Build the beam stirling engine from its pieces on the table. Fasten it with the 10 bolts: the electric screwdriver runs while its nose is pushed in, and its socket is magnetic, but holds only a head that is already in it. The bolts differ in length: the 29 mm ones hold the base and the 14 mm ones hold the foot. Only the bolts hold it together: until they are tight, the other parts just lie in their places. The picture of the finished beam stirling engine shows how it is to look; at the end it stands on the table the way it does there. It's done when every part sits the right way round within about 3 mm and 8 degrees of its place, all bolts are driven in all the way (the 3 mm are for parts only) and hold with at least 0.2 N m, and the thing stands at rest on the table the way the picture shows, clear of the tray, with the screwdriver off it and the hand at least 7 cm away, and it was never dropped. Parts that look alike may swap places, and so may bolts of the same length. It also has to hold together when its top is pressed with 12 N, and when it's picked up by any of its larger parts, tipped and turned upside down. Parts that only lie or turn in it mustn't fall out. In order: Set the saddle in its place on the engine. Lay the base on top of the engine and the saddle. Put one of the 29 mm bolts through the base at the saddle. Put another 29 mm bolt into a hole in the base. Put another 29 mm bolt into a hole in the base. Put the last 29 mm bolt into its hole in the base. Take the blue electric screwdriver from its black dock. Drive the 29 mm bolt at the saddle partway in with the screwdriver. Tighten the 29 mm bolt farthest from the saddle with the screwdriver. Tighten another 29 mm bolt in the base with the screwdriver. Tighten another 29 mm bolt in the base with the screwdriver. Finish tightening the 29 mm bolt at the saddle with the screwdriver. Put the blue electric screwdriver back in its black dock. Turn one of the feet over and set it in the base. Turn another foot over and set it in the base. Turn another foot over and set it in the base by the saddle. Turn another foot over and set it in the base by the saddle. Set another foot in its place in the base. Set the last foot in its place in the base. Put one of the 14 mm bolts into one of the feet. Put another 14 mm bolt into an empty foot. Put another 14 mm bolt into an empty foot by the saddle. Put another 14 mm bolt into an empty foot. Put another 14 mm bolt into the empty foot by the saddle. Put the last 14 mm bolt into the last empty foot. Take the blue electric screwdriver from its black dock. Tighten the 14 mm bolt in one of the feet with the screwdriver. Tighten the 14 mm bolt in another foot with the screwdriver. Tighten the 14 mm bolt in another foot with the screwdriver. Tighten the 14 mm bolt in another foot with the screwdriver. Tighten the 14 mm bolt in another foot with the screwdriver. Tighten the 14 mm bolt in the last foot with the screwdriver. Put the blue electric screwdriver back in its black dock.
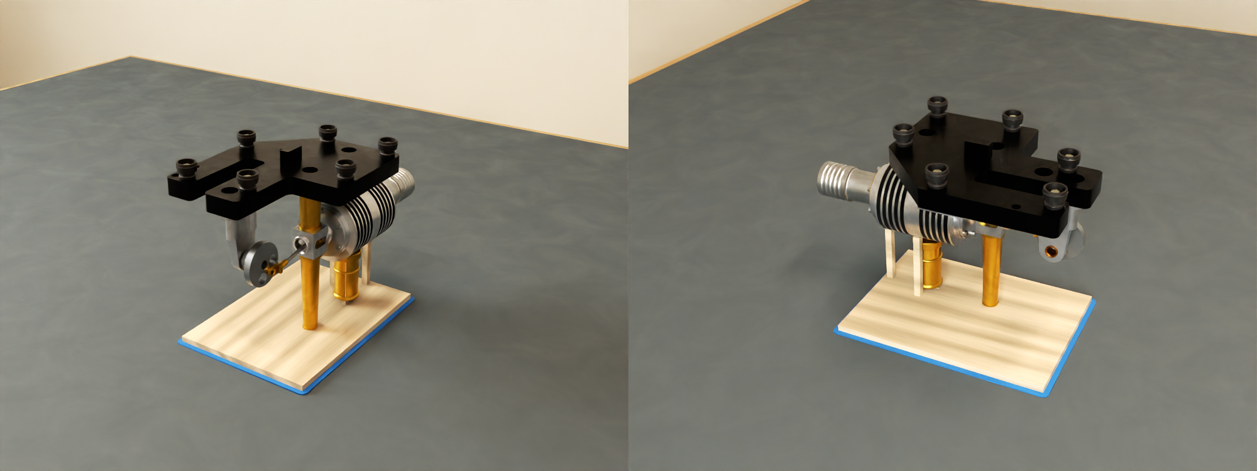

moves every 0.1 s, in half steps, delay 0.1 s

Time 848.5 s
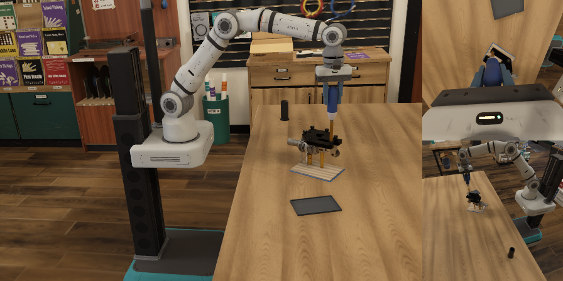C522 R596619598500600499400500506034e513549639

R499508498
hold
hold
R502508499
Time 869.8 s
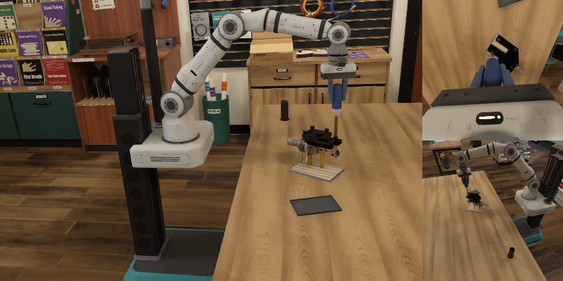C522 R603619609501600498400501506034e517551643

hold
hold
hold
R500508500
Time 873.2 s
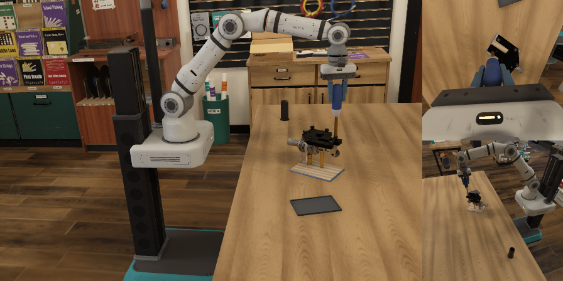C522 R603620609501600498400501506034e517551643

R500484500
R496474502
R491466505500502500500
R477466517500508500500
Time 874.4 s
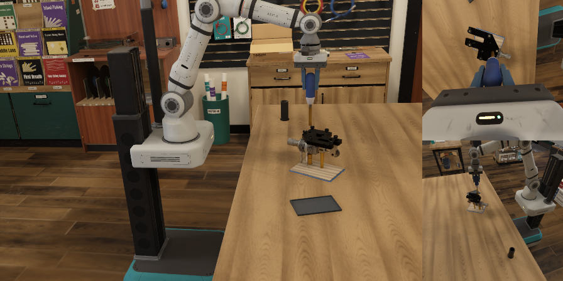C522 R582612625500600498406501533034e496536654

R488512511500506500500
R495508503
hold
hold
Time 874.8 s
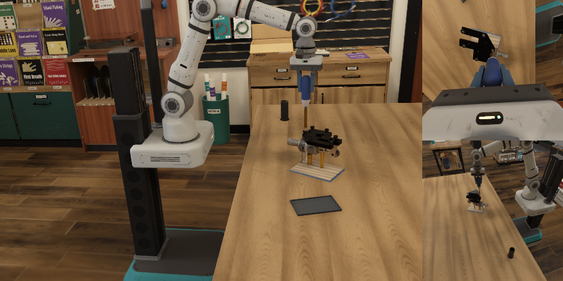C522 R579615627500600498407500537034e493534655

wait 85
R498498501
R497502499
R496504497
R497504495
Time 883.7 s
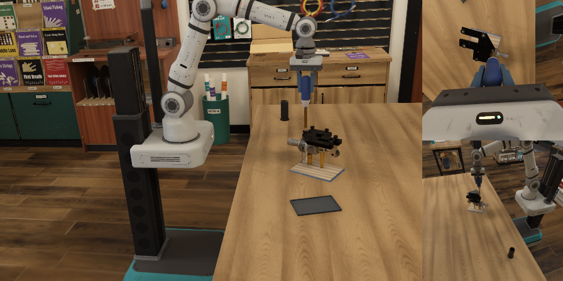C522 R579615627500600498407501537034e493534655

R498502496
R497500499
hold
hold
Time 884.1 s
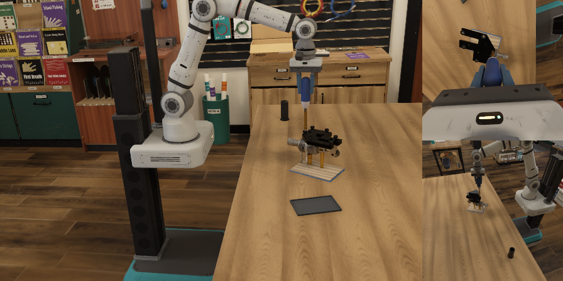C522 R579616626500600498407501537034e493534655

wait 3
R500500500
hold
R500502500
hold
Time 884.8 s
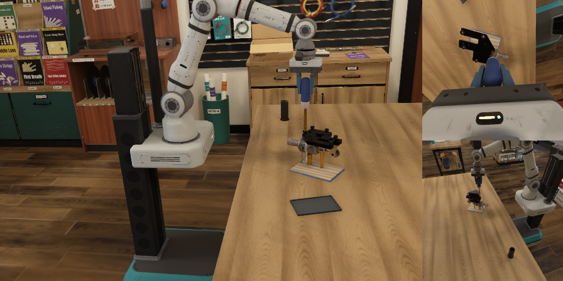C522 R579616626500600498407501537034e493534655

R497500499
R497500499
R500502500
hold
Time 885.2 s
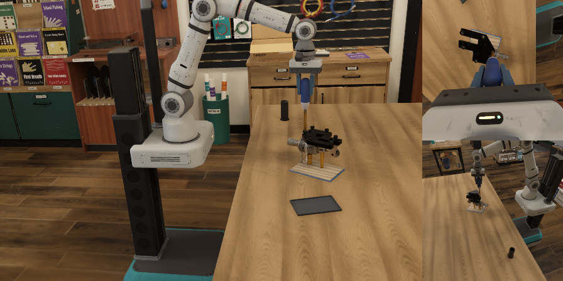C522 R579617626500600498407501537034e493534655

R500500500
R498500501
hold
R500498500
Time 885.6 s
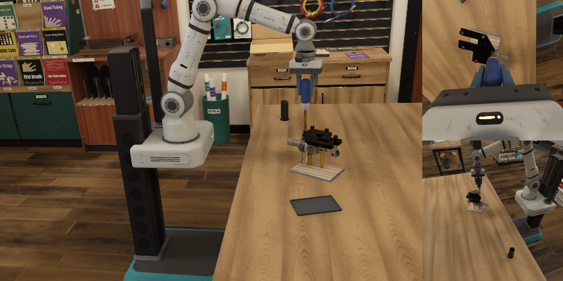C522 R579618626500600498407501537034e494534655

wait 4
R500500500
R500504500
R500508500
R500512500
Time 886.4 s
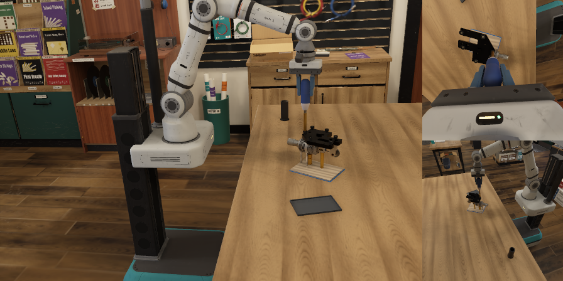C522 R579618626500600498407500537034e494534655

hold
hold
hold
hold
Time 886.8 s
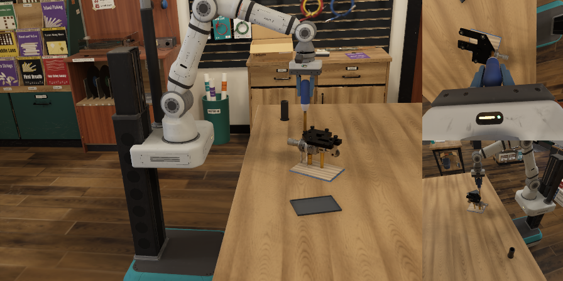C522 R579618626500600498407500537034e494534655

hold
R500508500
hold
hold
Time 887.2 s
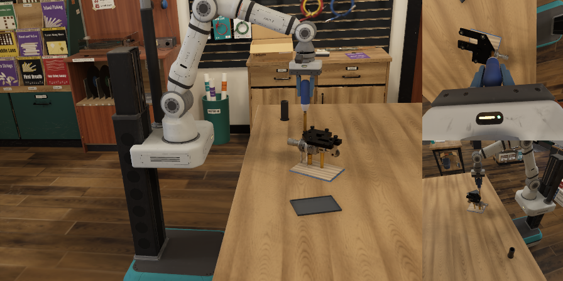C522 R579619626500600498407501537034e494534655

hold
hold
R500508500
hold
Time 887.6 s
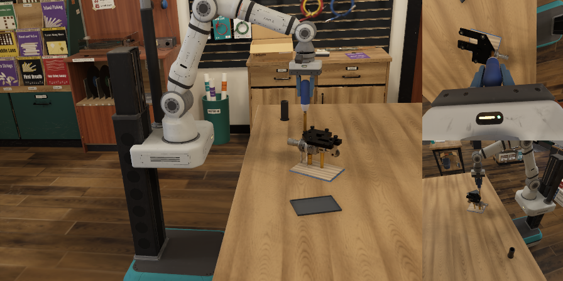C522 R579619626500600498407501537034e494534655

hold
hold
R501508497
hold
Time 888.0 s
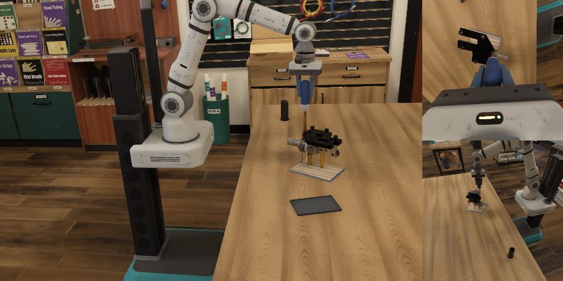C522 R579619626500600498407501537034e494534655

R500508500
R500508500
hold
hold
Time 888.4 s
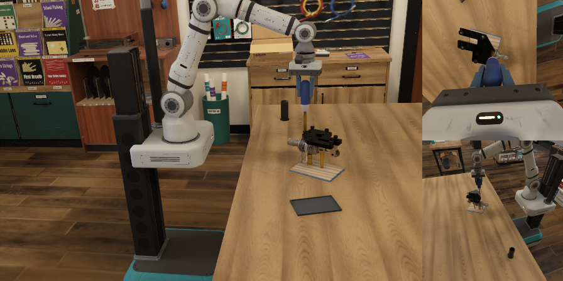C522 R579619626500600498407501537034e494535655

hold
R500508500
hold
hold
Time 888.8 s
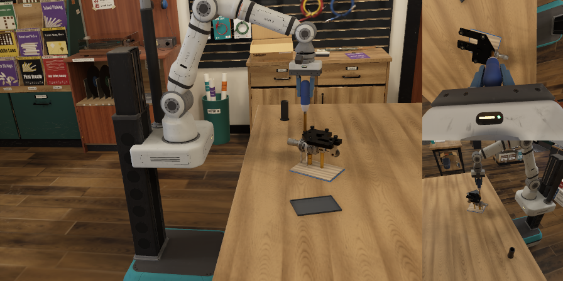C522 R579619626500600498407501537034e494535655

R500508500
hold
hold
hold
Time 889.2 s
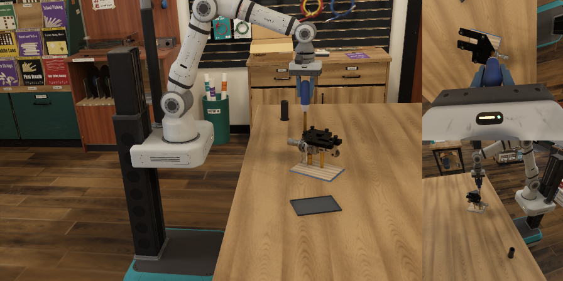C522 R579619626500600498407501537034e494535655

hold
hold
hold
hold
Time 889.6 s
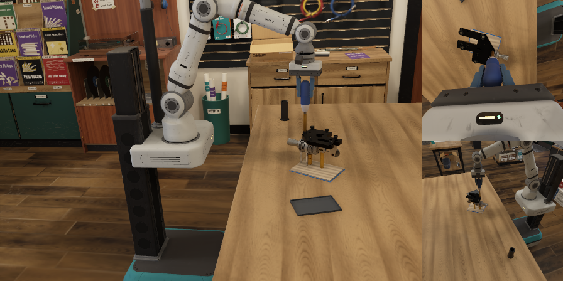C522 R579619626500600498407501537034e494535655

R500508500
hold
hold
hold
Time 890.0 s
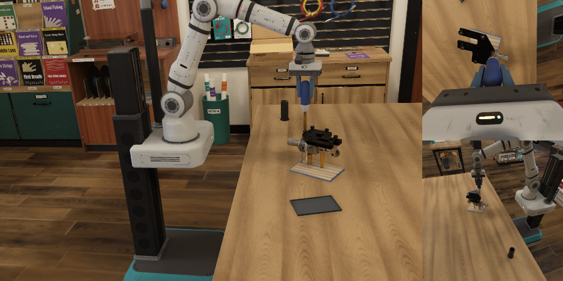C522 R579619626500600498407501537034e494535655

R500508500
hold
R500510500
hold
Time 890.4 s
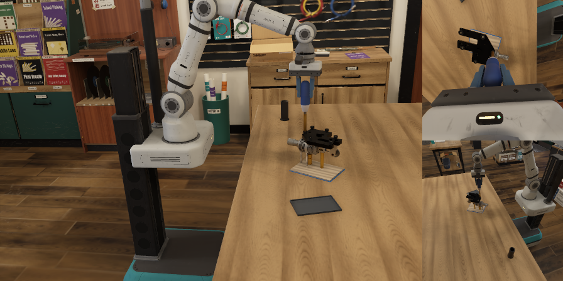C522 R579619626500600498407501537034e494535655

hold
hold
hold
hold
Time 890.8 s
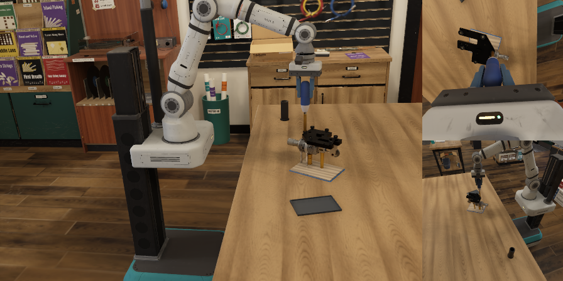C522 R579620626500600498407501537034e494535655

hold
hold
R500510500
hold
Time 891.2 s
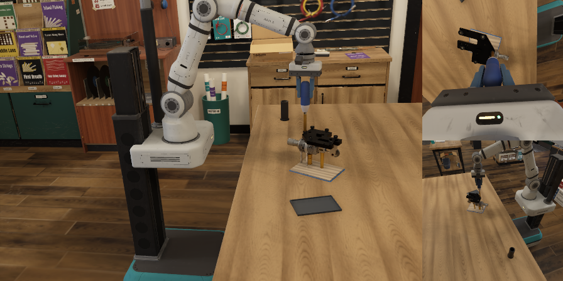C522 R579620626500600498407501537034e494535655

hold
hold
hold
hold
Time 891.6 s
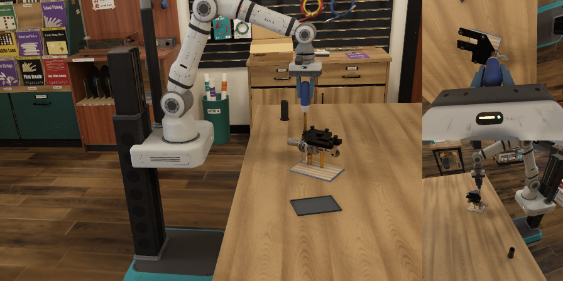C522 R579620627500600498407501536034e494535655

hold
hold
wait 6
R499510498
hold
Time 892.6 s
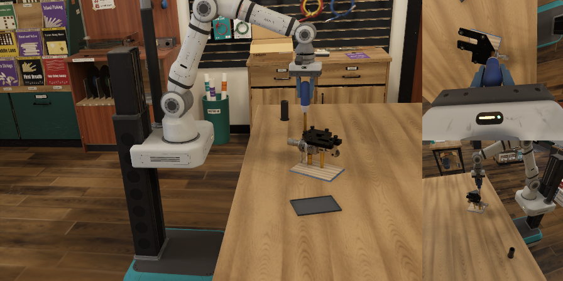C522 R579620626500600498407501537034e494535655

hold
R500508500
hold
hold
hold
hold
hold
R500510500
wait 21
R500506500
R500502500
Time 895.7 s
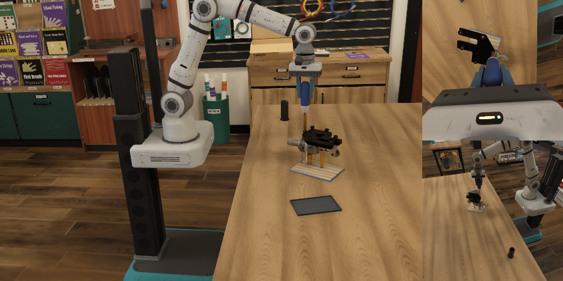C522 R579620626500600498407501537034e494535655

R500498500
R500496500
R500496500
hold
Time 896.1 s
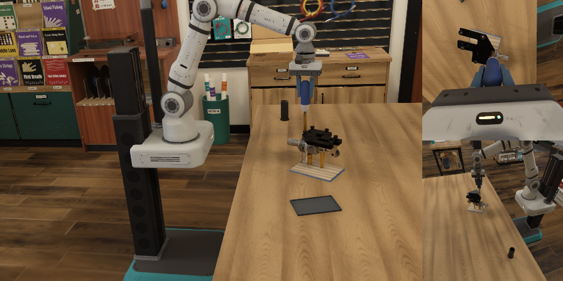C522 R579619626500600498407501537034e494535655

hold
hold
hold
hold
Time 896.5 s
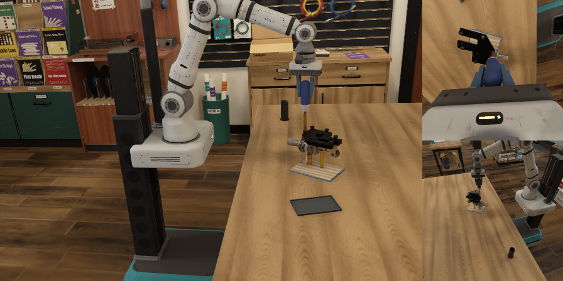C522 R579619626500600498407500537034e494535655

hold
R499500498
R499504498
R500510500
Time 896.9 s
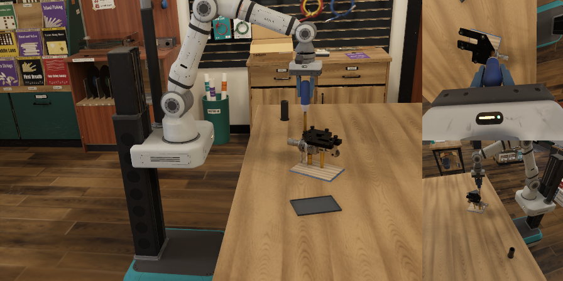C522 R579619626500600498407500537034e494535655

R500512500
R500510500
hold
hold
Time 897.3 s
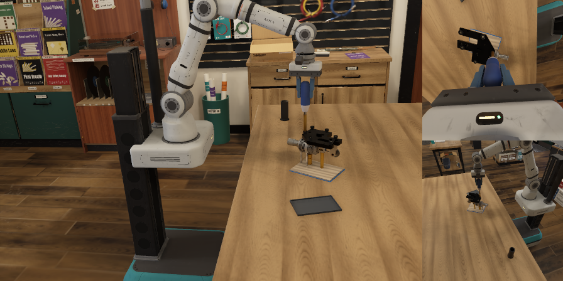C522 R579620626500600498407501536034e494535655

R500508500500502500500
hold
R500510500
hold
R500508500
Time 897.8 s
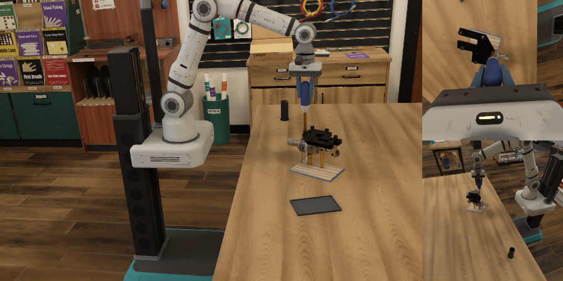C522 R579620626500600498407501537034e494535655

hold
hold
hold
R500510500
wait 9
R500504500
R500494500
R500486500
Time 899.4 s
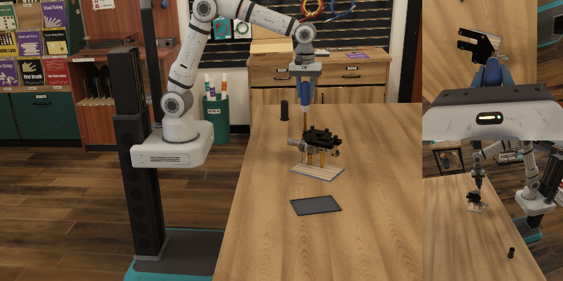C522 R579620626500600498407501537034e494535655

R500484500
R501476502
R507470510500502500500
R518474522500504500500
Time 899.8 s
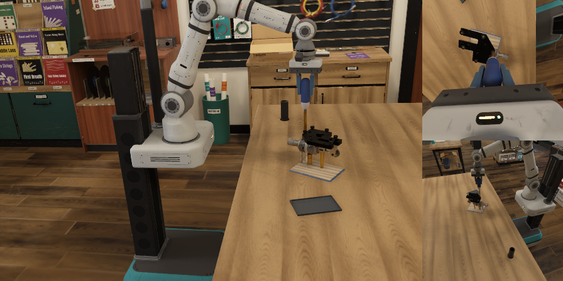C522 R579616627500600498407501537034e493534655

R531484538500508500500
R538494546500510500500
R537500544500510500500
R529502534500508500500
